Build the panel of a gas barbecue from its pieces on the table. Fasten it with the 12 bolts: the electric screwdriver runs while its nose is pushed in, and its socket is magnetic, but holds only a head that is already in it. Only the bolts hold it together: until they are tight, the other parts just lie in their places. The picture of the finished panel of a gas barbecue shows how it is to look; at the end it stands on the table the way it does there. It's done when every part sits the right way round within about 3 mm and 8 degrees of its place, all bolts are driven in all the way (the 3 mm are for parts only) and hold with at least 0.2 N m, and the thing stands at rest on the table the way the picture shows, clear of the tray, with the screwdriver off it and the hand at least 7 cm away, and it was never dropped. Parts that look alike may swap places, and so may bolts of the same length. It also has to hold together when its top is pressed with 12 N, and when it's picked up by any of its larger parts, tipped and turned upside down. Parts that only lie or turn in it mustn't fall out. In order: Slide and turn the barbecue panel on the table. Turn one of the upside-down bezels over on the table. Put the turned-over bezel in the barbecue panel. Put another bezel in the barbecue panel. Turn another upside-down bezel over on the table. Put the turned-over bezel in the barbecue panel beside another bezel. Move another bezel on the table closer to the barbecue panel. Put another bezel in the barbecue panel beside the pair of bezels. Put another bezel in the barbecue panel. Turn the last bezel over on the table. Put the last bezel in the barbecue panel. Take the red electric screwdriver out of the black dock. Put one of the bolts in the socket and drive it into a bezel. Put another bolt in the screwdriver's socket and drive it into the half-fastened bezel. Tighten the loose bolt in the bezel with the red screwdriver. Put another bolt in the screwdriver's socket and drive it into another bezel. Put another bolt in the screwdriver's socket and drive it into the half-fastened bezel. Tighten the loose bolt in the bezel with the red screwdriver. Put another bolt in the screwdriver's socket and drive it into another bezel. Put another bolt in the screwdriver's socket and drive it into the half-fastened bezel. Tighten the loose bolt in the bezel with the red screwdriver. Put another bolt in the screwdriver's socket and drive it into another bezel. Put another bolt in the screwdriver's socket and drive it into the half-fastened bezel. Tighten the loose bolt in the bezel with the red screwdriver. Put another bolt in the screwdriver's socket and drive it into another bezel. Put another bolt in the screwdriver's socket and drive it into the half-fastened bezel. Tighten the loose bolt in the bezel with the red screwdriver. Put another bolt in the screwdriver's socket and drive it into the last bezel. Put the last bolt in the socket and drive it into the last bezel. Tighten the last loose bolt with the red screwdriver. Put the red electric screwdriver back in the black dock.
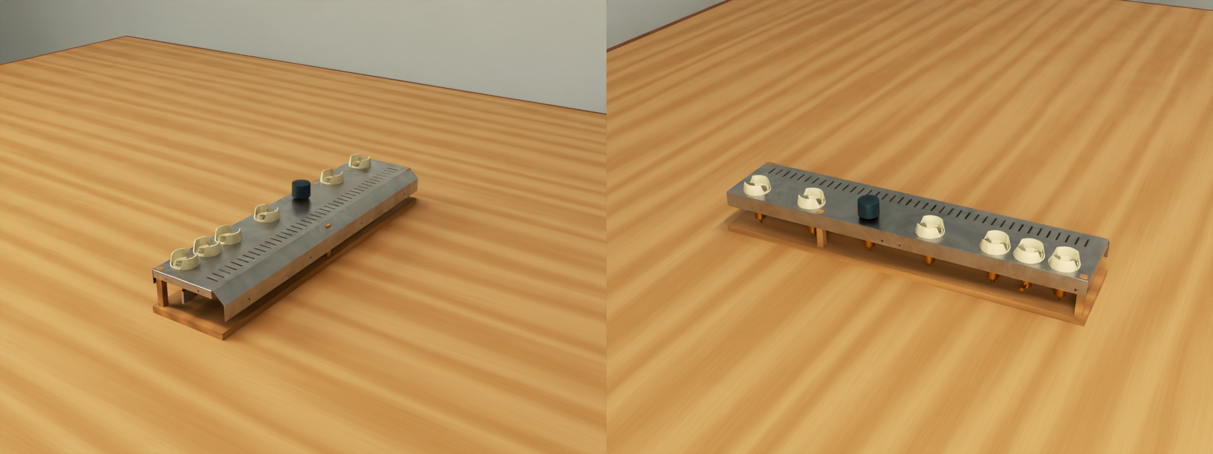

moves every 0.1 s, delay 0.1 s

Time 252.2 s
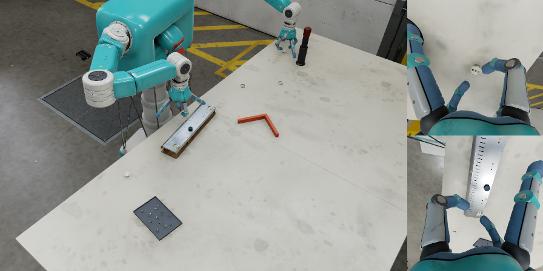C544 R482738527500600500542500409030t500478611i595500610m500522611r404500608e423678485 L611766689500600500405500468034t500524611i597500607m500476611r406500610e553691726

L499491500
hold
hold
hold
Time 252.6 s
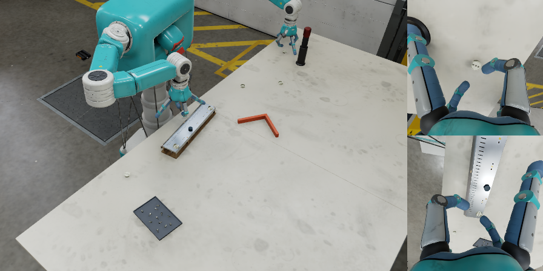C544 R482738527500600500542500409030t500478611i595500610m500522611r404500608e423678485 L611763688500600500405500468034t500524611i596500608m500476611r405500609e553689726

hold
hold
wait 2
Lt500505505m500495505
Lt500518512m500481512
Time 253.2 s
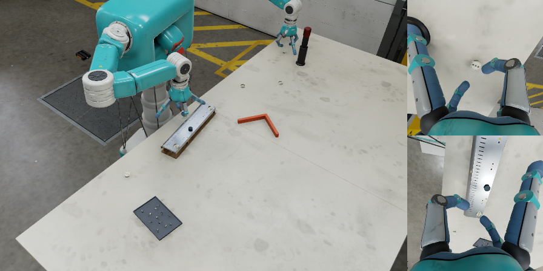C544 R482738527500600500542500409030t500478611i595500610m500522611r404500608e423678485 L611763689500600500405500468034t500524611i596500608m500476611r405500609e553689726

Lt500536513m500464513
Lt500540507m500458507
Lt500526501
Lt500515498m500484498
